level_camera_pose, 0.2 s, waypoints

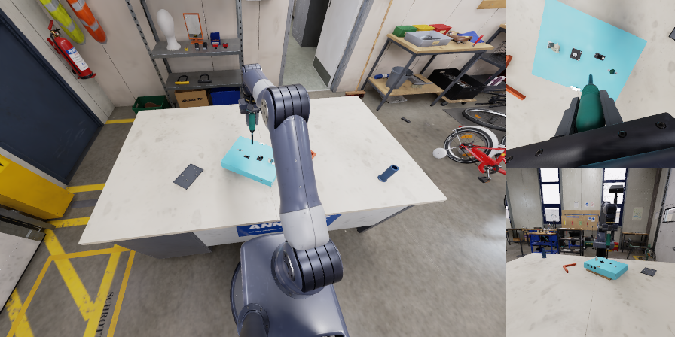R -4 531 660, 0 100 -1, -98 0 -22, 31. Base. Head -6 54. Camera 801, 0 81 59, 100 0 0
R499633415500600499402500478031 B500500500 E500500

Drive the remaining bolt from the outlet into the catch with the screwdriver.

R492635410501600498403500475001
